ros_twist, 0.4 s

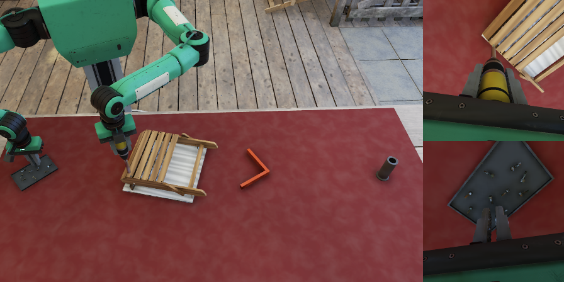R 397 -369 37, 0 0 -100, -31 -95 0, 8. L 643 -58 242, 0 0 -100, 3 100 0, 34. Base. Camera 1401 -94 1136, -58 27 -77, 41 91 1

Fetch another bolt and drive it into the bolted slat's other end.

right_twist: {linear: {x: 0.009, y: 0.000, z: -0.043}, angular: {x: -0.01, y: 0.01, z: -0.07}}
right_gripper: {position: 0.009}
left_twist: {linear: {x: 0.000, y: 0.000, z: 0.000}, angular: {x: 0.00, y: 0.00, z: 0.00}}
left_gripper: {position: 0.000}
cmd_vel: {linear: {x: 0.000, y: 0.000}, angular: {z: 0.000}}
